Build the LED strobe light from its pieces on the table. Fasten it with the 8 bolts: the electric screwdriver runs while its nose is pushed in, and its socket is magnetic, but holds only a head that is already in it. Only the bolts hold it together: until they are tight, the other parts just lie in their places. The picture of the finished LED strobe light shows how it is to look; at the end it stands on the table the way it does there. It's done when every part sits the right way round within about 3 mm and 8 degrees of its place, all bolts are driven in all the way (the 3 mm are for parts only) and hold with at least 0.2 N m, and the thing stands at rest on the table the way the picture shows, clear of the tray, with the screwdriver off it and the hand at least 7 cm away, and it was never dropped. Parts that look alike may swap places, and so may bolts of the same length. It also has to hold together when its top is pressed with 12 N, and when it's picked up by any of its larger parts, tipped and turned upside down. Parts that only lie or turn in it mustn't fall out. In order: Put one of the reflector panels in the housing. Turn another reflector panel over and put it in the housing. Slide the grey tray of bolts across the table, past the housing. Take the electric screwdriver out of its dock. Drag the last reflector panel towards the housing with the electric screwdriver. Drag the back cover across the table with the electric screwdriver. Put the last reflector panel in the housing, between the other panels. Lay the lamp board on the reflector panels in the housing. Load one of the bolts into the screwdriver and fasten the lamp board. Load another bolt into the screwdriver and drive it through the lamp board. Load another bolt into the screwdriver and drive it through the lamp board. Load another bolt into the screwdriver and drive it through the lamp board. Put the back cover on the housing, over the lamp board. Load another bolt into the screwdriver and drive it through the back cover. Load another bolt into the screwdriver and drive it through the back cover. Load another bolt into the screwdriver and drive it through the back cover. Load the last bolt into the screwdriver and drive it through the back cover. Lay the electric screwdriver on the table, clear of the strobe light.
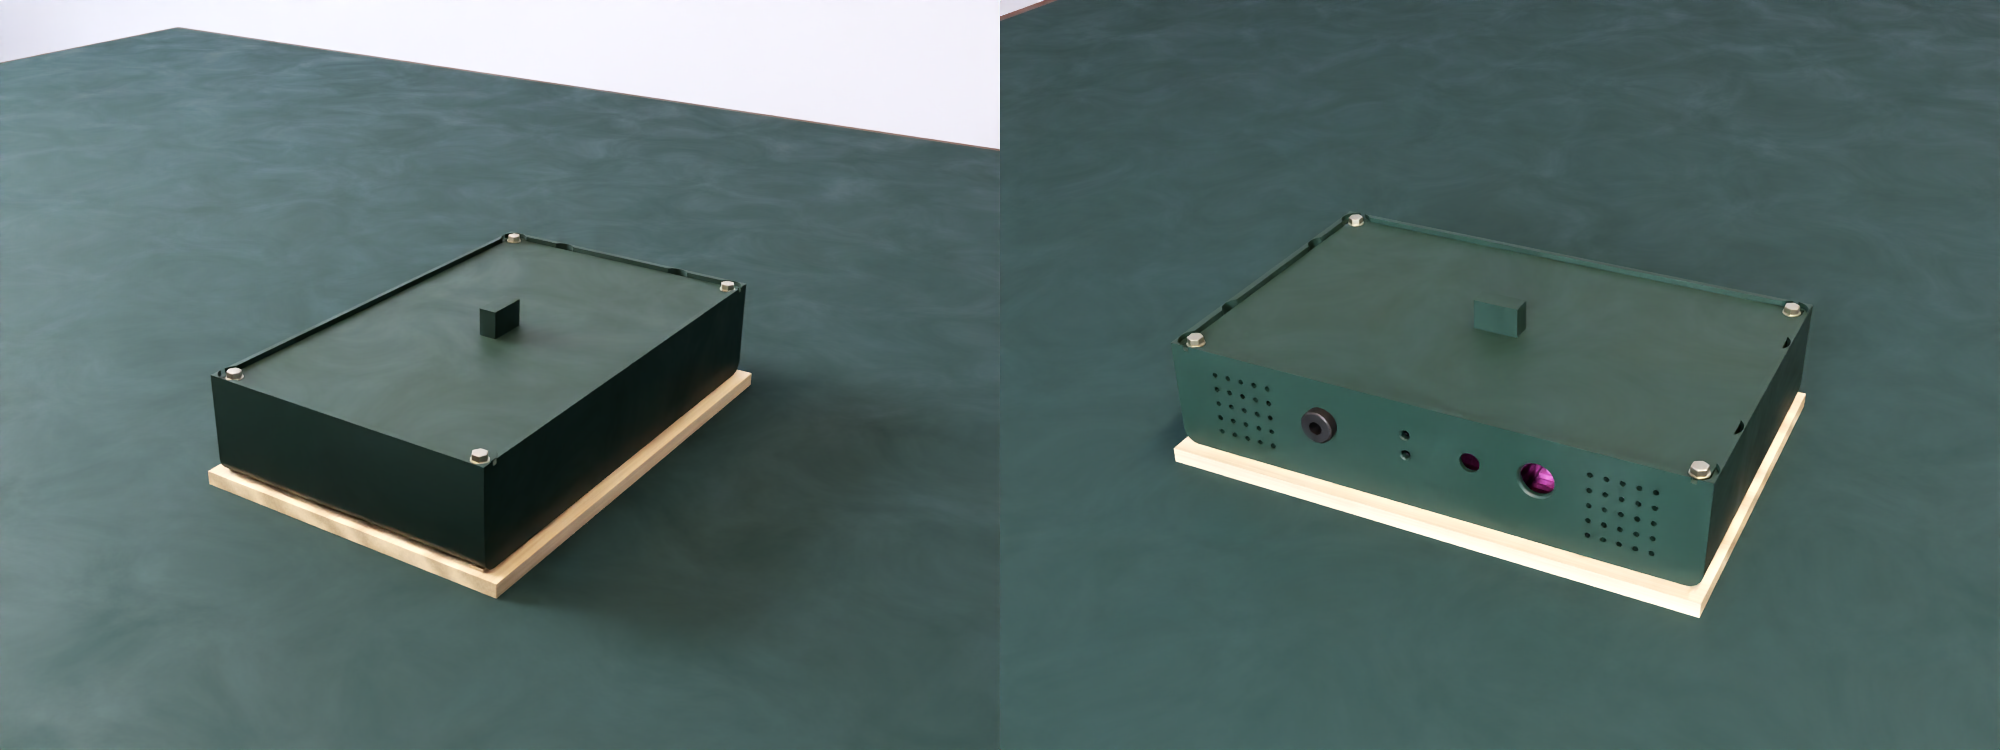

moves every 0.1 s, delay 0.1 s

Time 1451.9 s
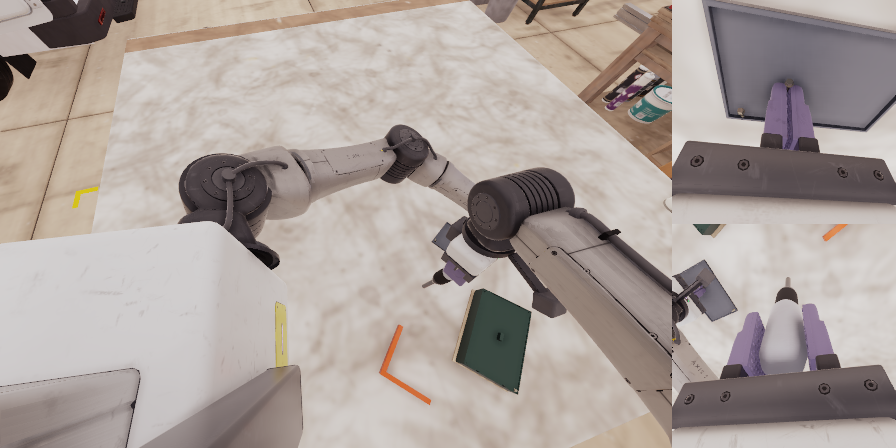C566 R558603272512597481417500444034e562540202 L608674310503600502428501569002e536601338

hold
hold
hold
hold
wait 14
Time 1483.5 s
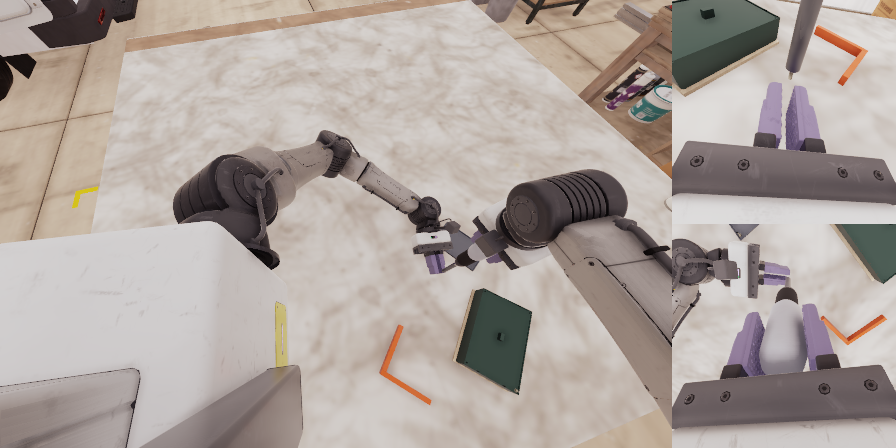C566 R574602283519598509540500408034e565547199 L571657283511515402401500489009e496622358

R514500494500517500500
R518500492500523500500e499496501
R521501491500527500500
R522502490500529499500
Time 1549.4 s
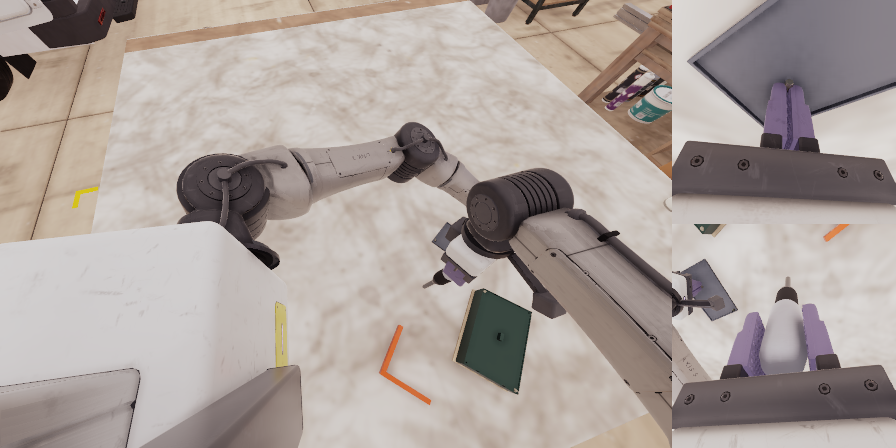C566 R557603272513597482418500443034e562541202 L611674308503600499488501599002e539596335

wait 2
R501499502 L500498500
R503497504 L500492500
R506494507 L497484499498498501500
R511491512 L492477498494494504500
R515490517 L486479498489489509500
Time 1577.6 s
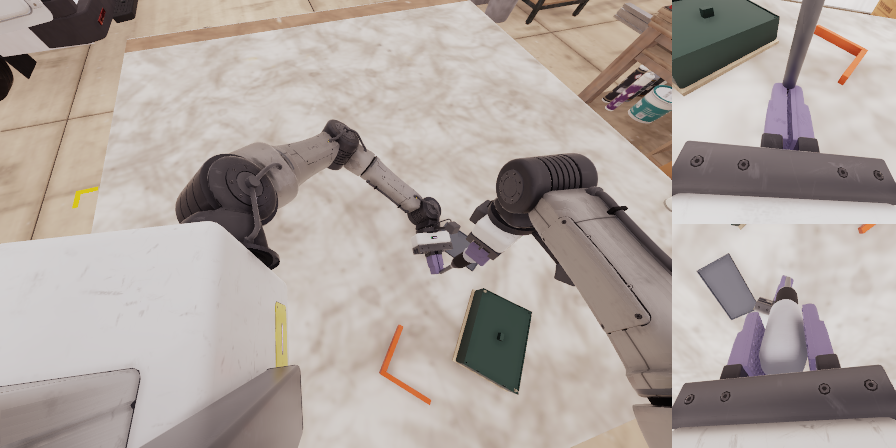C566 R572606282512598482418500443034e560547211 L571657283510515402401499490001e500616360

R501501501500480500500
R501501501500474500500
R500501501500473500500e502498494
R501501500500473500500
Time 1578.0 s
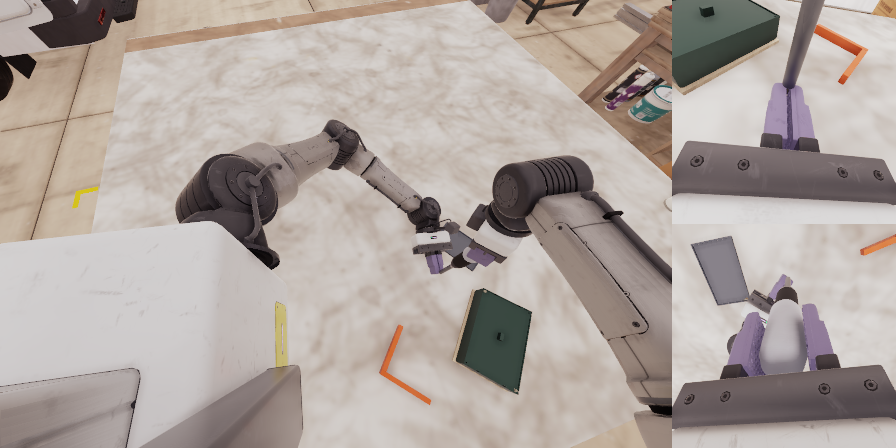C566 R572607282517598486438500421034e561548209 L571658283510515402401499489002e500616360

R501501500500473500500
R501501500500474500500
R500501501500474500500
R500501501500474500500e503500492
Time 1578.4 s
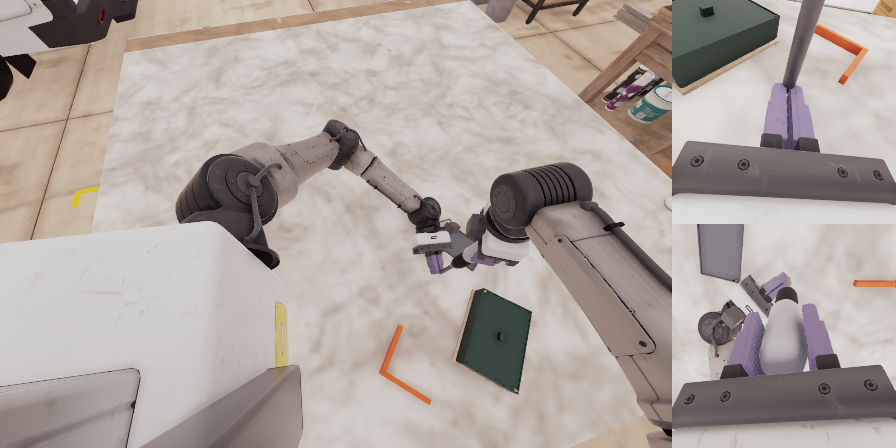C566 R573607282520598494473500404034e563548206 L571658283510515402401499490002e500616360

R500501501500473500500
R500500501500473500500 L501498500499500500500
R500500500500474500500
R500501501500474500500
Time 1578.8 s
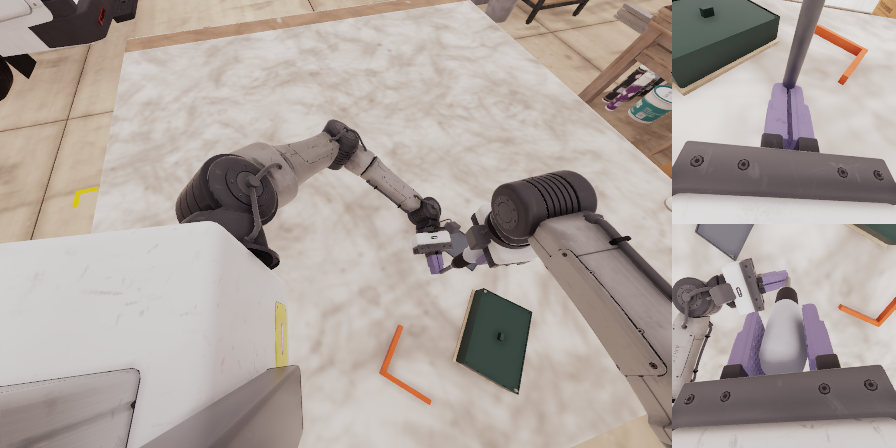C566 R573606283521598504518500402034e564549201 L571657283510515402401499489001e500616360

R500501501500474501500e503503493
R500501501500483501500 L500499501
hold
R500501500500499500500
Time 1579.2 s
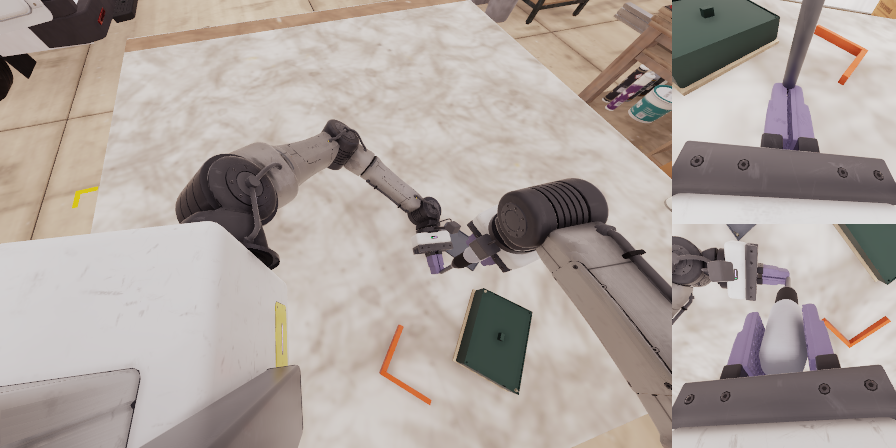C566 R573606284519598509542500409034e565549199 L571657283510515402401499490001e500616360

R500501500
hold
hold
hold
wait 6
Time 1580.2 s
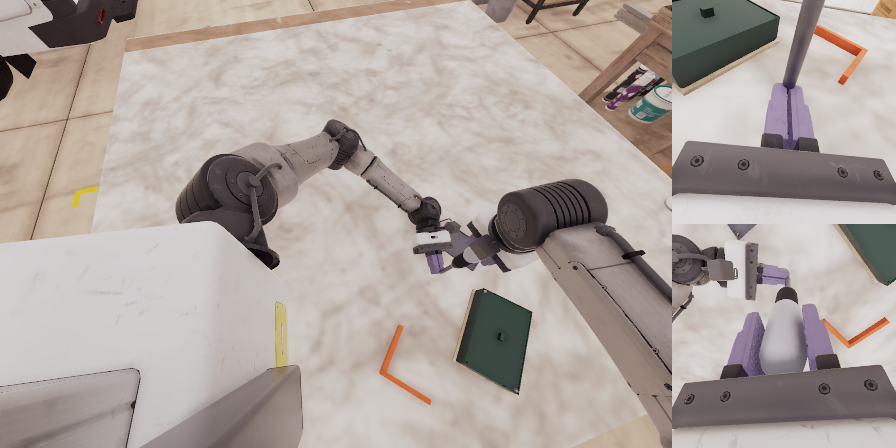C566 R573606284519598509542500409034e565549199 L571657283510515402401499490001e500616360

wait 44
L500499500500500500515
L500499500500500500507
hold
hold
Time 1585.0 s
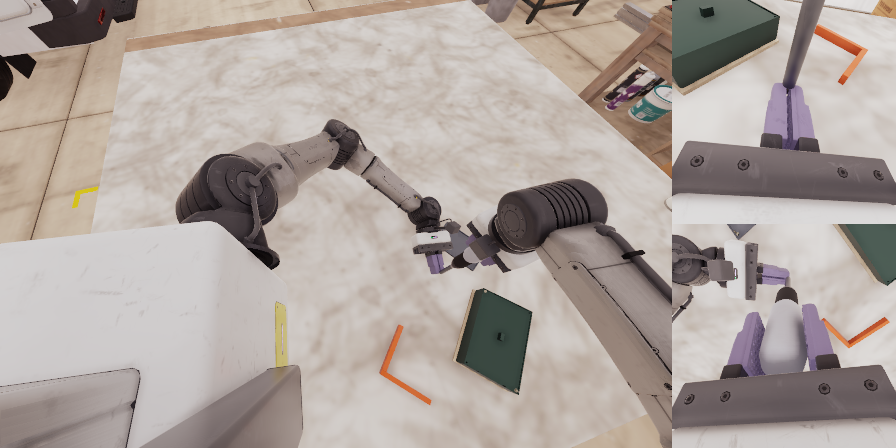C566 R573606284519598509542500409034e565549199 L571657283510515402401499490002e500615360

hold
hold
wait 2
R500499500
R500497501
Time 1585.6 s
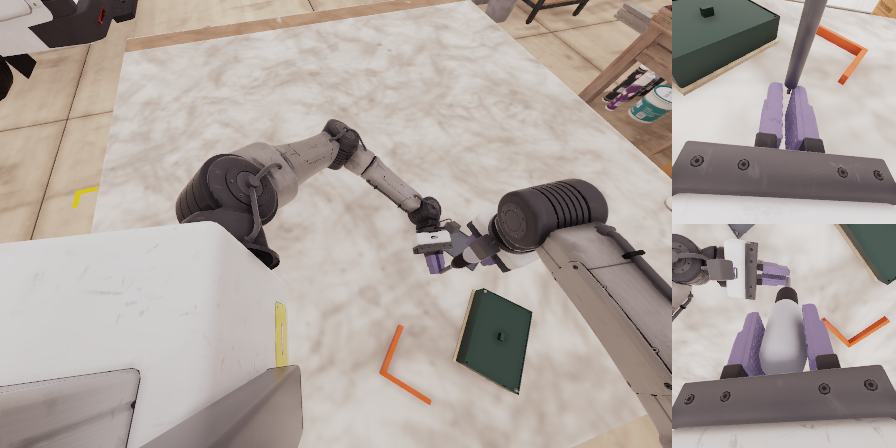C566 R573606284518598509542500409034e565549199 L571657283510515402401499490008e500615360

R501493501
R501490501
R501489500
R500492500 L500501500
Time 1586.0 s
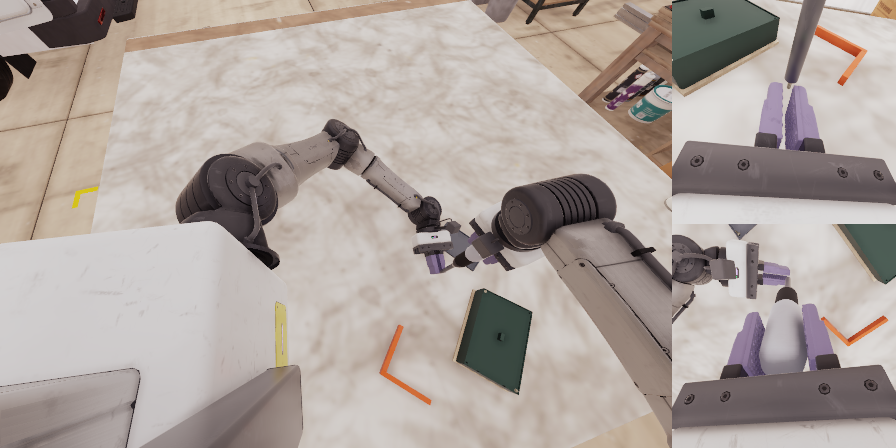C566 R573604284519598509542500409034e565548199 L571657283510515402401499490008e500615360

R500495500
hold
hold
hold
hold
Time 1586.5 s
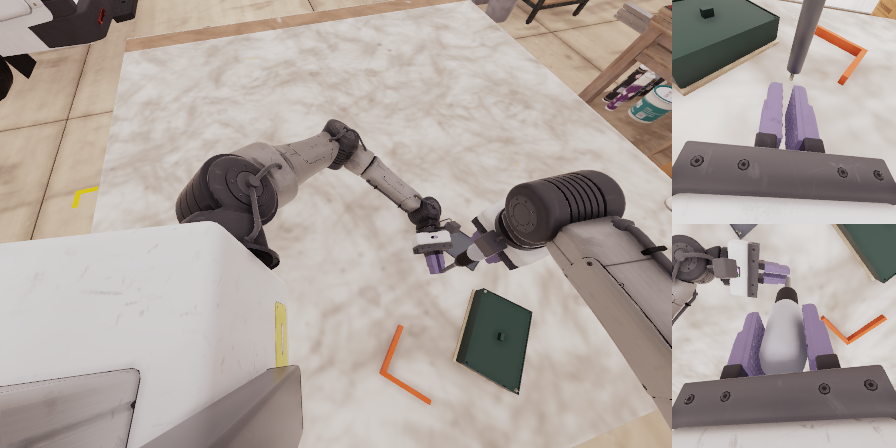C566 R573602284519598509542500409034e565547199 L571657283510515402401499490008e500616360

hold
hold
hold
hold
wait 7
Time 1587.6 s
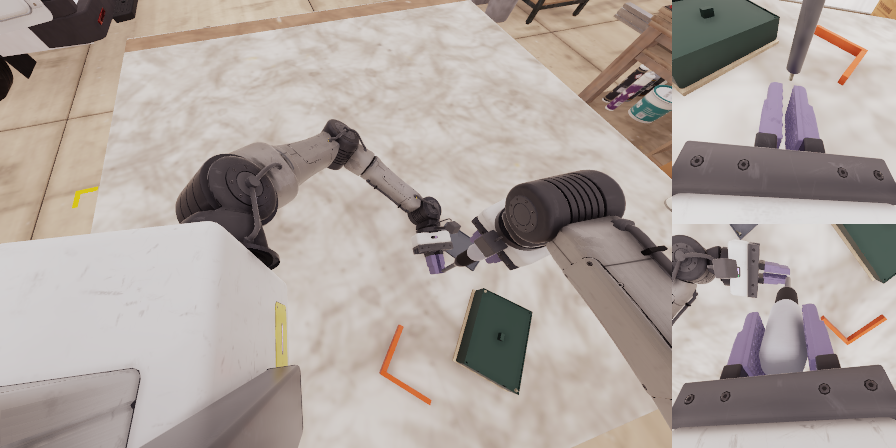C566 R573602284519598509542500409034e565547199 L571657283510515402401499490008e500616360

hold
hold
hold
hold
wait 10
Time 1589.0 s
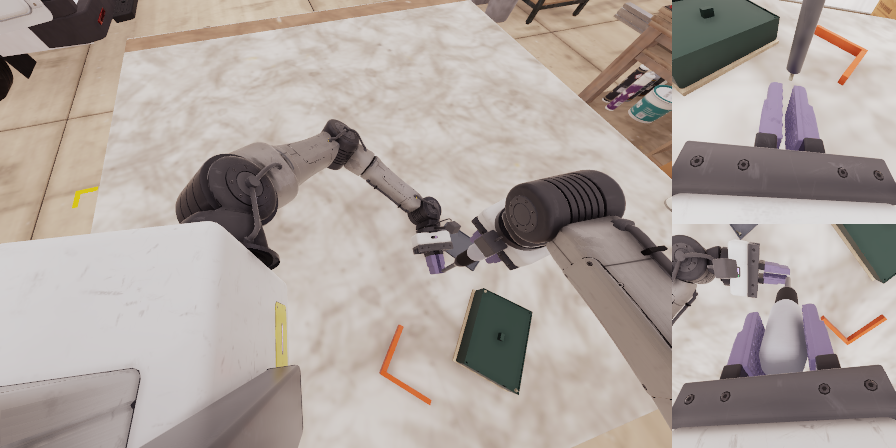C566 R573602284519598509542500409034e565547199 L571657283510515402401499490008e500616360

hold
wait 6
R503499499500502500500
R507499496500505500500
R515500492500511500500
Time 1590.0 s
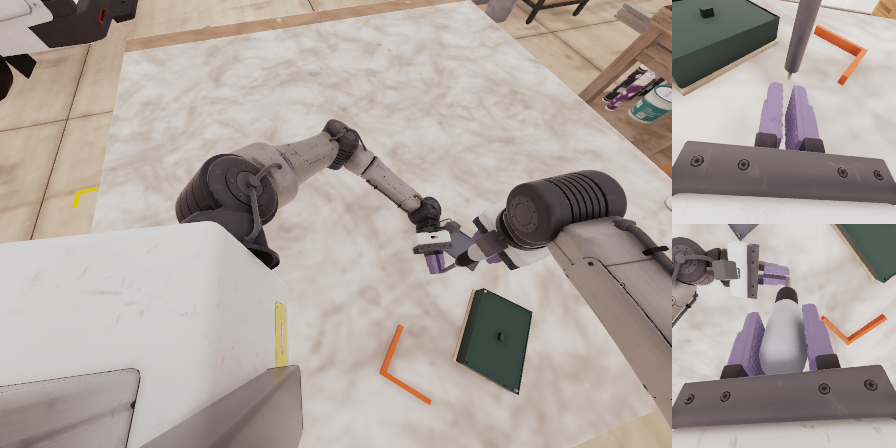C566 R574602283519598509540500408034e565547199 L571657283510515402401499490008e500616360

R526501488500518500500
R535502483500524500500 L503499499
R540502479500528500500e502500493 L507499498
R542502478500529500500 L515498495501500500500
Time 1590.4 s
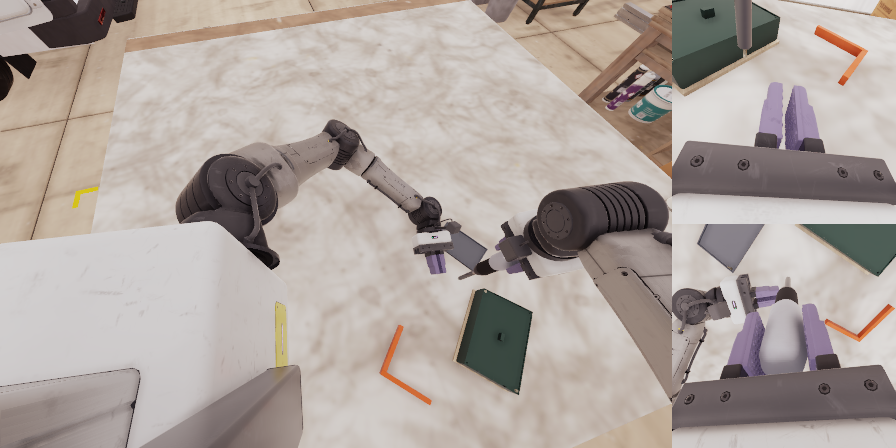C566 R586603277520598503512501401034e566548196 L571657283510515402401499490008e500616360

R542501478500529500500 L524497491502500500500
R542501479500530500500 L533496488503500500500
R543501480500530499500 L539496486503500500500
R543501480499530499500e499506509 L541495485503500500500
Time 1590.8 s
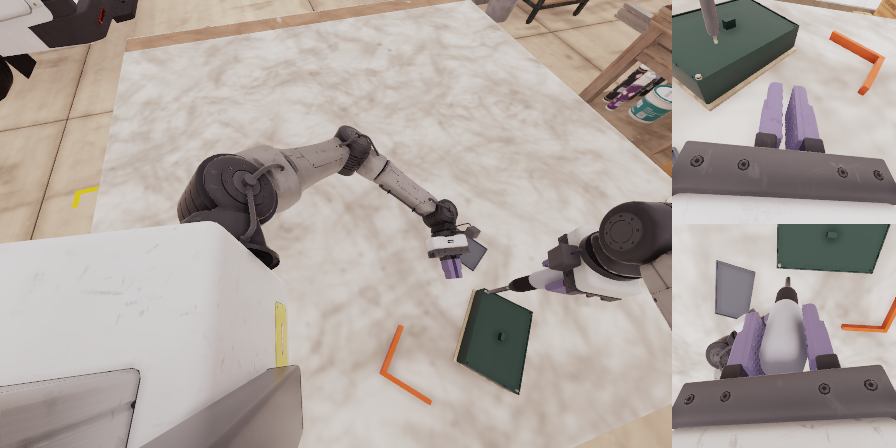C566 R603604268519598494468500405034e567550195 L583655279510517402401499490008e508616356

R542501480499530500500 L541494485503500500500
R541501482500529500500 L542493486503500500500
R541503481500529499500 L543494485504499500500
R533507484500523499500 L542493485504499500500e535489467
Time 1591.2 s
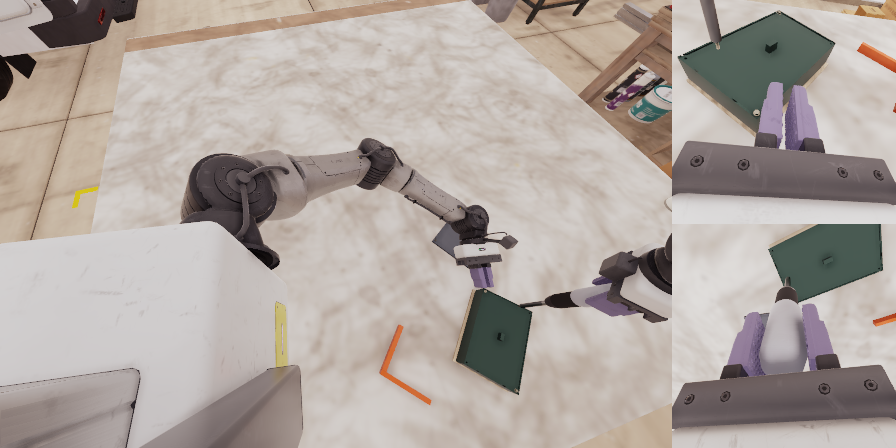C566 R621605259514598485430500428034e566555200 L600653273510522403400500490008e522615344

R519514490500514499500 L541493486503500501500
R508514496500506500500 L536494489503500500500
R502509499500502500500 L529497489
R500503500 L519499493502499500500
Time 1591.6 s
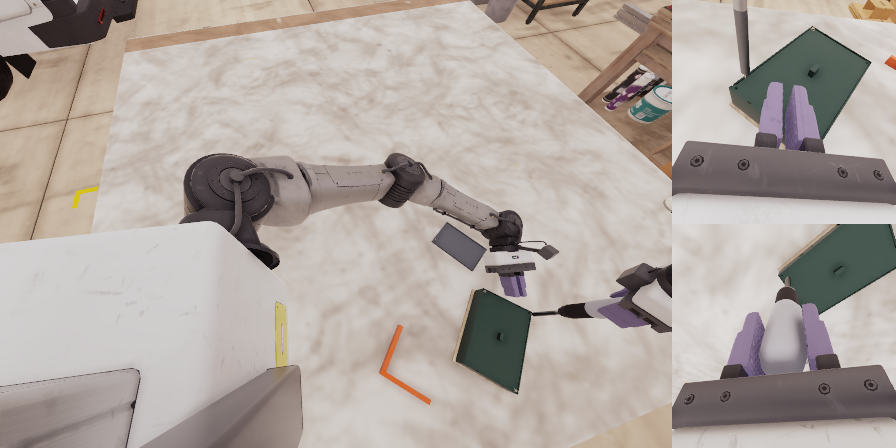C566 R629611255512598483418500443034e564561207 L617651267510526404400500490008e536611328

L510500496
L504500500
hold
hold
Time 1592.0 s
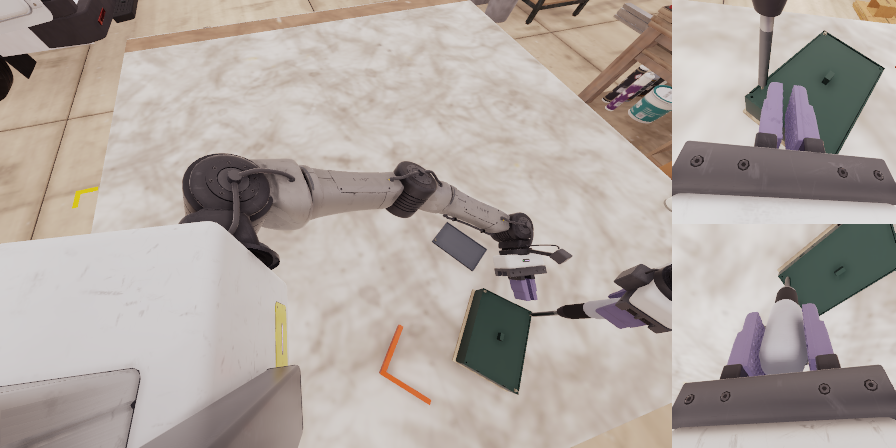C566 R628611255512598483418500443034e564562207 L621651266510527404401500490008e541610321

hold
hold
L500500500
hold
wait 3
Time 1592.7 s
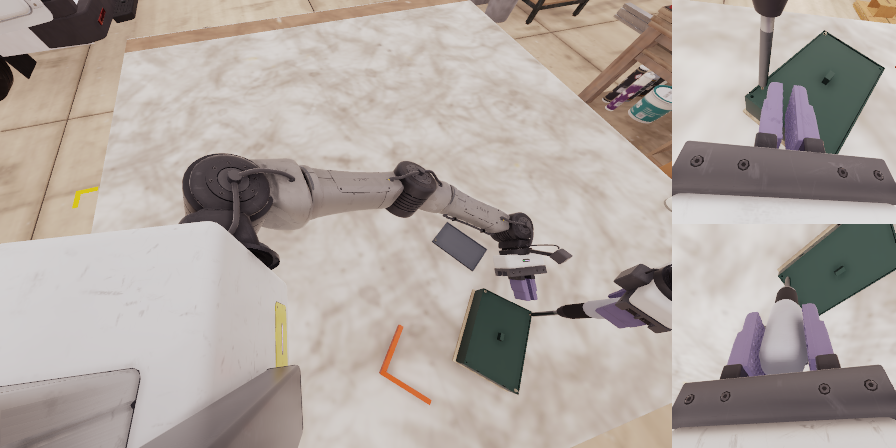C566 R628611255512598483418500443034e564562207 L621651266510527404401500489008e541610321

hold
hold
hold
hold
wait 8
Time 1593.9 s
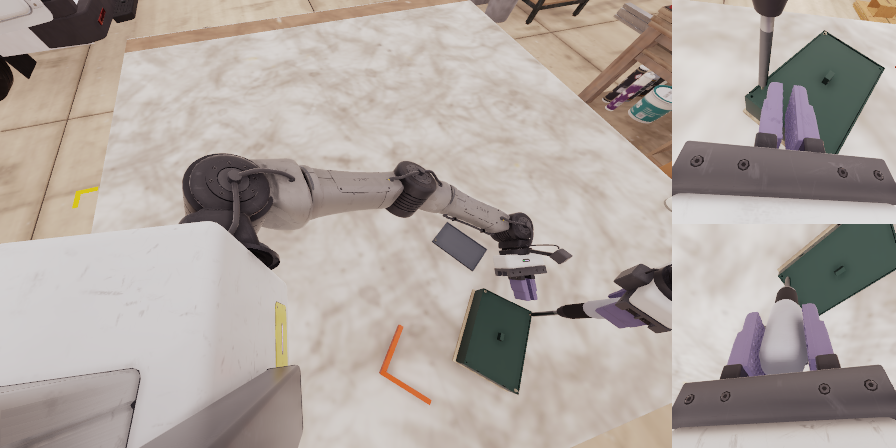C566 R628611255512598483418500443034e564562207 L621651266510527404401500489008e541610321

hold
hold
hold
hold
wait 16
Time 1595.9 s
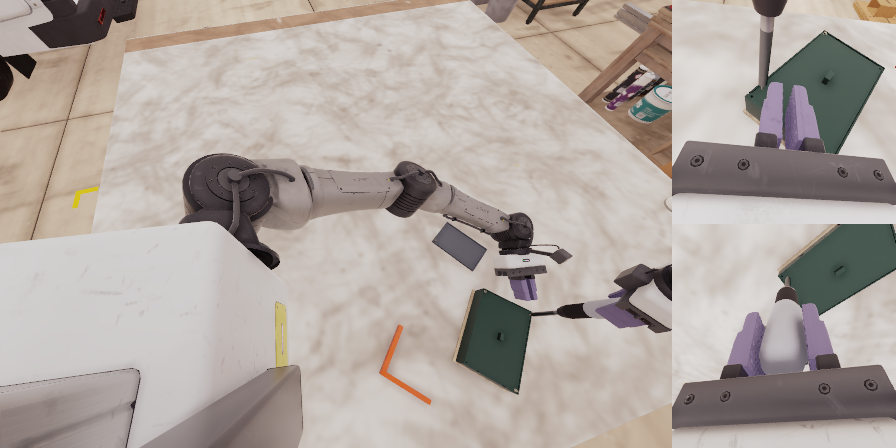C566 R628611255512598483418500443034e564562207 L621651266510527404401500489008e541610321

hold
hold
hold
hold
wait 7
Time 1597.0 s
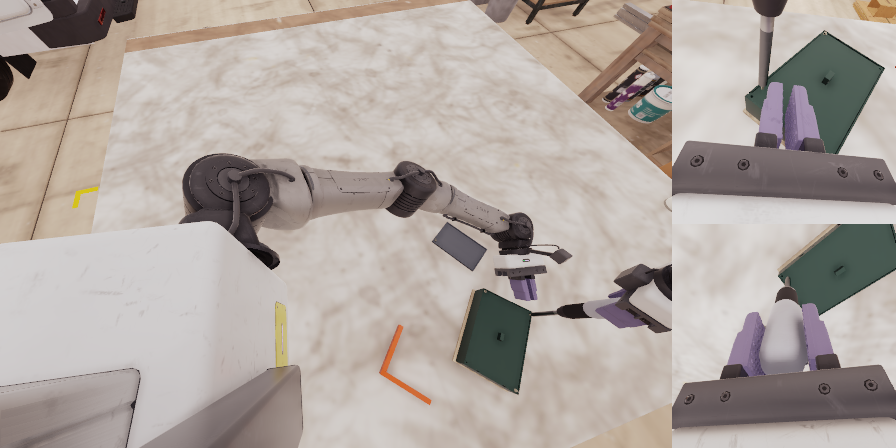C566 R628611255512598483418500443034e564562207 L621651266510527404401500489008e541610321

hold
hold
hold
hold
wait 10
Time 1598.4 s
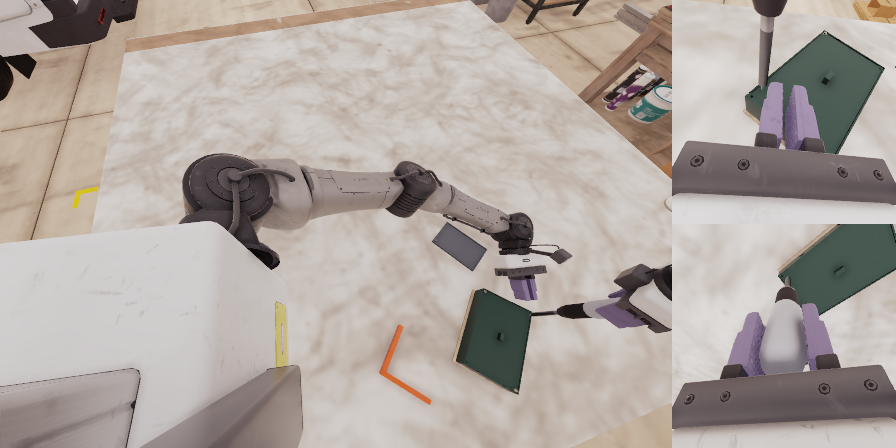C566 R628611255512598483418500443034e564562207 L621651266510527404401500489008e541610321

hold
hold
hold
hold
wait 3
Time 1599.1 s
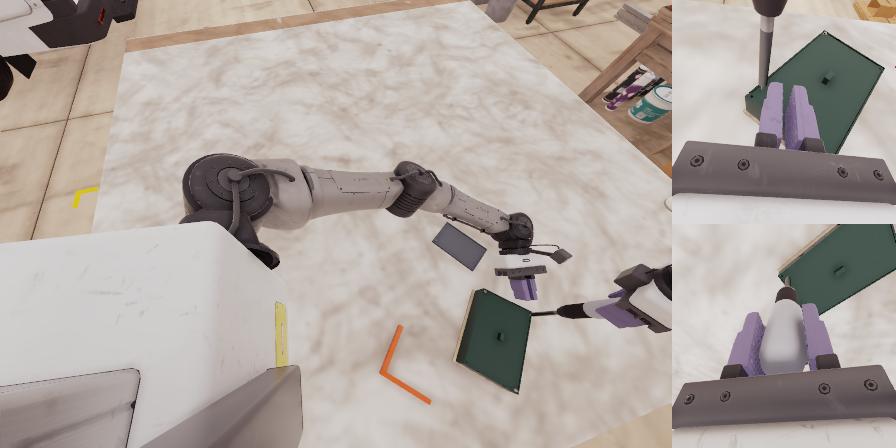C566 R628611255512598483418500443034e564562207 L621651266510527404401500489008e541610321

R504500502 L501500498
R508501504 L501501496
R507504505 L501504493
R505505503 L501508490
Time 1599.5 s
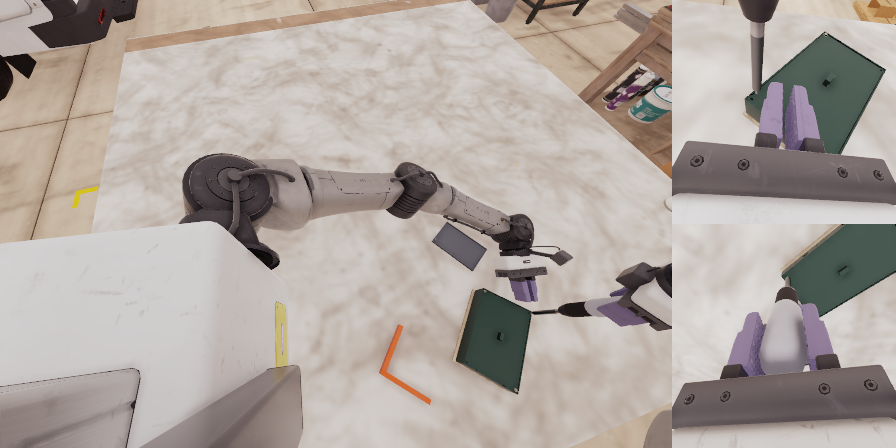C566 R630612256512598483418500443034e563564211 L621651264510527404401500489008e541610320

R503505500 L501512489
R502503499 L501514494
R501503500 L502512498
R500502501 L501507501
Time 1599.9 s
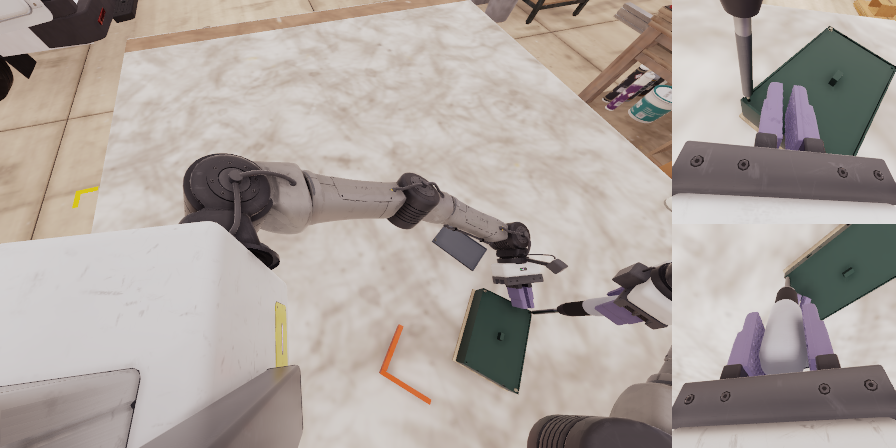C566 R631614256512598483418500443034e560567217 L621656261510527404401500489008e542612315

R499502501
R500502500
R500502500 L501500500
R500503500
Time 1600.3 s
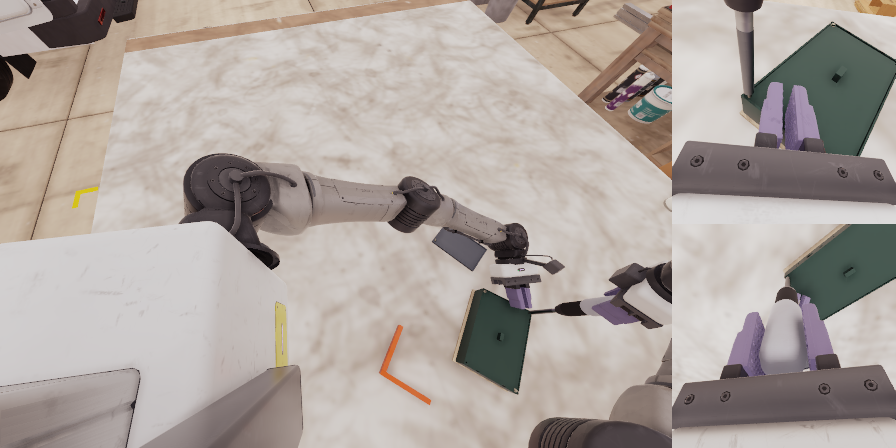C566 R631615256512598483418500443034e560568217 L621657261510527404401500489008e542613312

hold
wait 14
R500501500
R500498500
R499497500
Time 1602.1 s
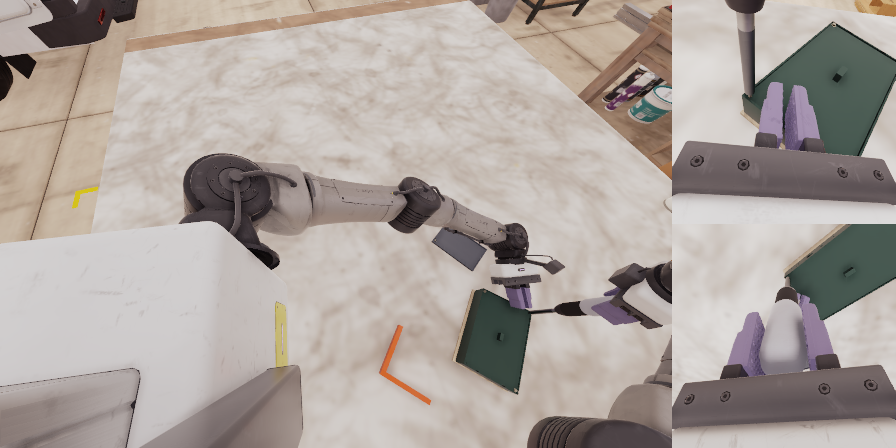C566 R631615256512598483418500443034e560568217 L621657261510527404401500489008e542613312

R499499499
R501501499
hold
L500500500
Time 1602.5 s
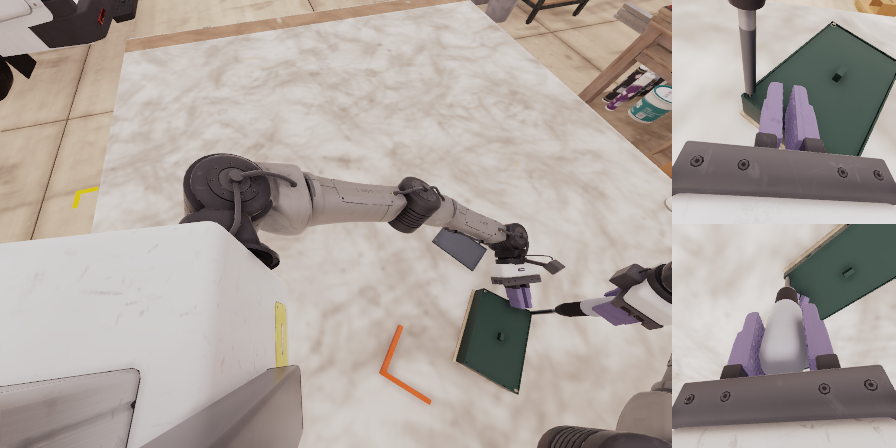C566 R631615256512598483418500443034e561567215 L621657261510527404401500489008e542613312

R500499501
R501498501
hold
hold
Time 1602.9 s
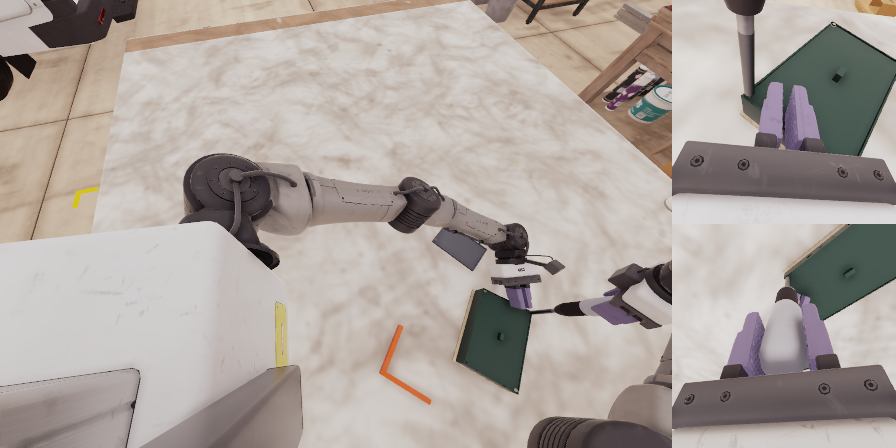C566 R631615256512598483418500443034e560568217 L621657261510527404401500489008e542613312

hold
hold
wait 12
R500500500
R500501500
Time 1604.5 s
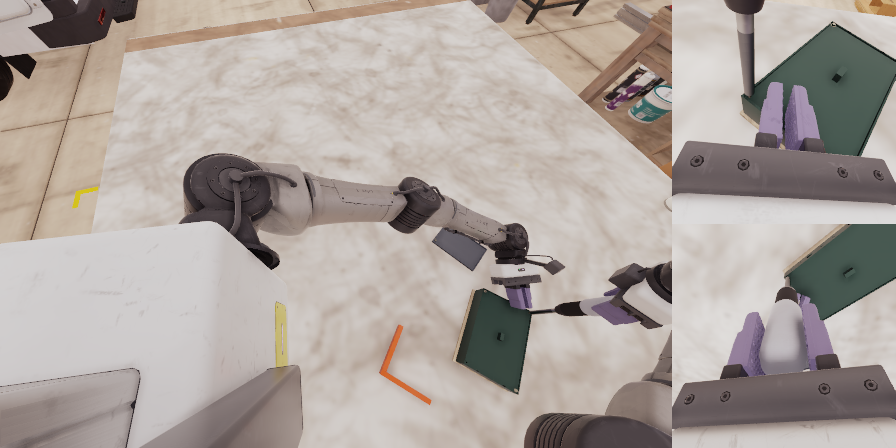C566 R631616256512598483418500443034e560568217 L621658261510527404401500489008e542613312

R500501500
hold
hold
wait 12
R501500500
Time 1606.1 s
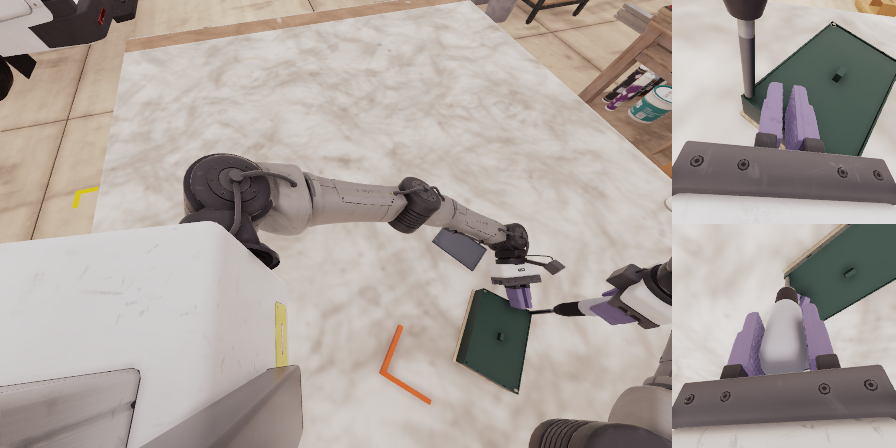C566 R631616256512598483418500443034e560568216 L621658261510527404401500489008e542613312

R501501500
R500503500
R500504500
R500505499
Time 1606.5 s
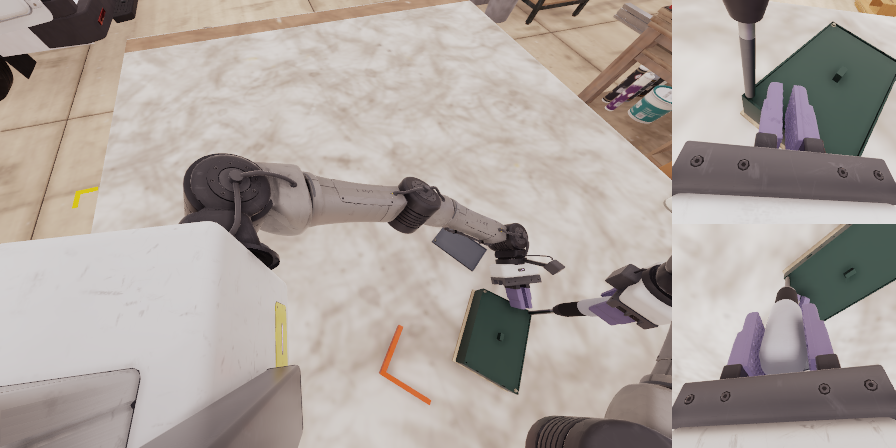C566 R631617256512598483418500443034e560568217 L621657261510527404401500489008e542613312

R500505499
R500505500
hold
hold
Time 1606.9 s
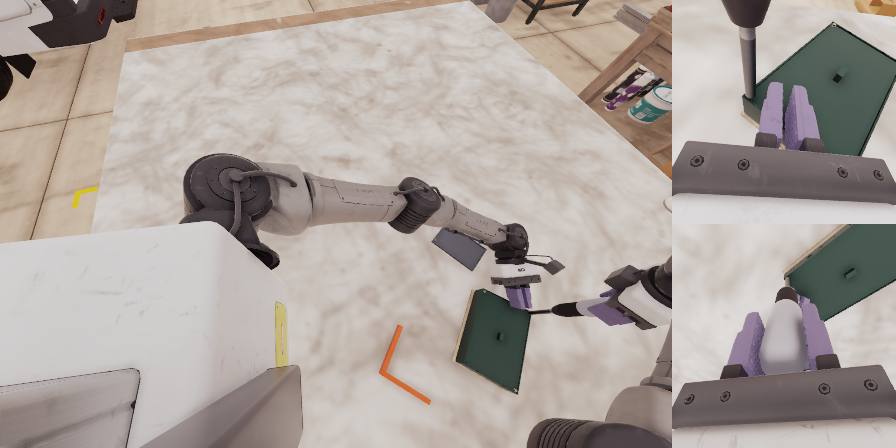C566 R631617256512598483418500443034e560569216 L621657261510527404401500489008e542613312

hold
hold
hold
R500505500
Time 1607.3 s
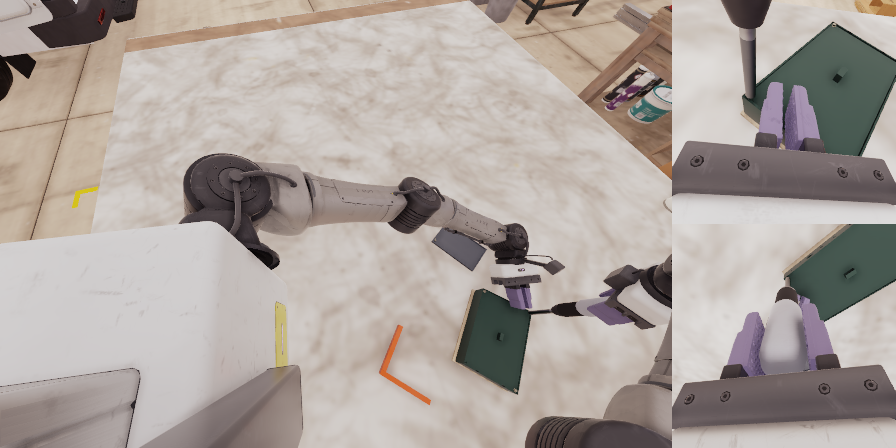C566 R631617256512598483418500443034e560569216 L621657261510527404401500489008e542613312

hold
hold
hold
L499501500
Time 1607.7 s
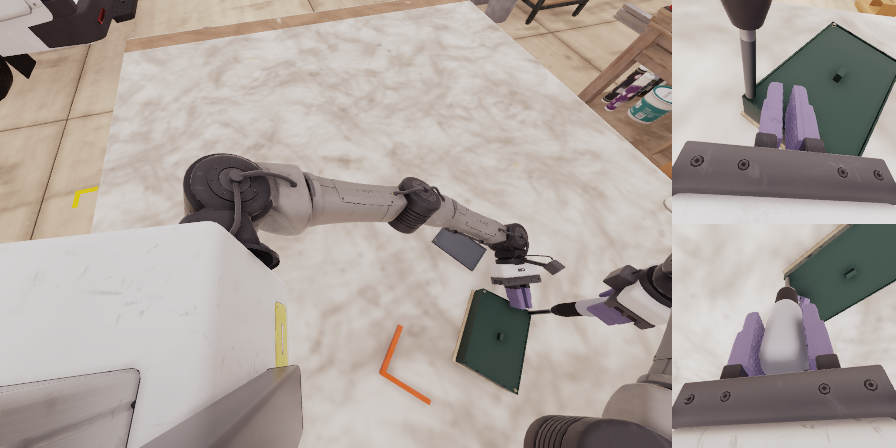C566 R631617256512598483418500443034e560569217 L621657261510527404401500489008e542613312

L499502500
R500505500
L500502500
hold
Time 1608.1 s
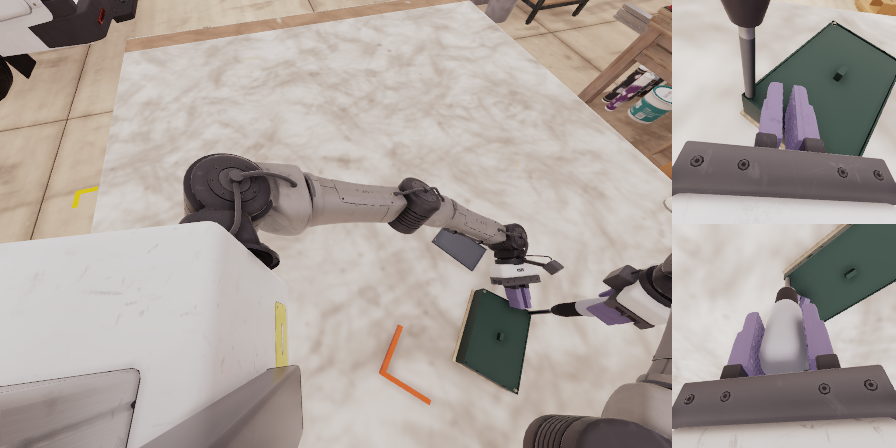C566 R631618256512598483418500443034e560569217 L621658261510527404401500489008e542613311

R499505500 L499501499
L499501499
L499502499
R500505500 L499502500
